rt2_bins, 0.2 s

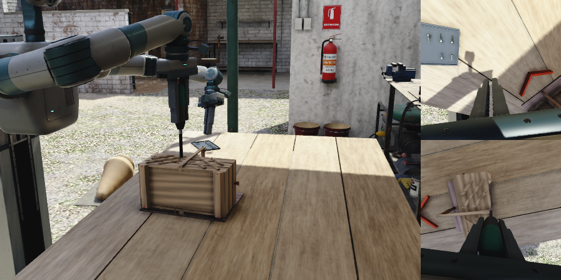R 593 -138 1068, 0 0 -100, -34 -94 0, 32. L 521 480 868, -1 -48 -88, 80 -53 29, 7. Base. Camera 962 -1292 1329, -23 94 -26, 97 23 -2

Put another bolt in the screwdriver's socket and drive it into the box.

0 128 128 128 128 128 128 210 121 166 121 159 122 109 238 128 128 128
